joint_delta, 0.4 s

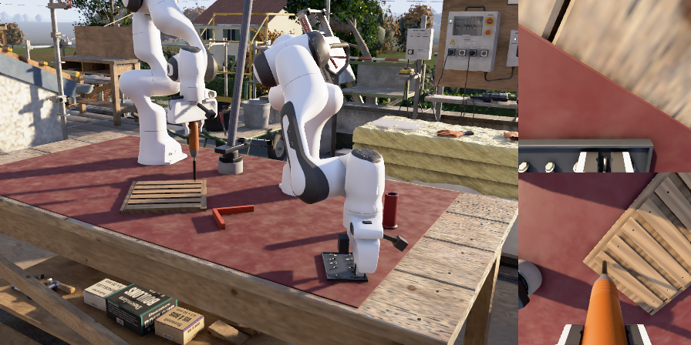R joints 55 -13 10 153 3 39 -17, 232 9 970, 0 0 -100, 98 -18 0, 35. L joints -12 50 -31 102 39 39 58, 546 781 776, 0 0 -100, 85 53 0, 10. Camera 1625 1195 1341, -80 -52 -28, -55 84 1

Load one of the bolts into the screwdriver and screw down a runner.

R498512501505498483501490
